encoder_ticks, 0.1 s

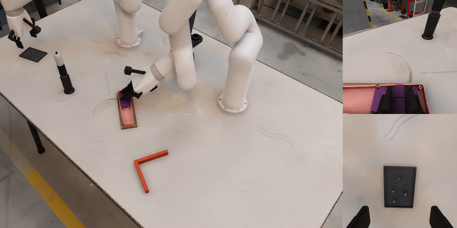R joints -17 15 -17 123 6 43 -148, 465 -601 92, 0 0 -100, 94 34 0, 89. L joints 75 34 -13 158 21 -63 13, 357 -12 52, 67 -48 -57, -59 -81 0, 24. Camera 933 750 1001, -49 -43 -76, -67 74 1
1851,2217,1855,3451,2121,2533,362,89,2897,2440,1904,3843,2284,1334,2196,24

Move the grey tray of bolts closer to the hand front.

1851,2217,1855,3451,2120,2533,362,89,2900,2418,1902,3850,2288,1346,2187,24
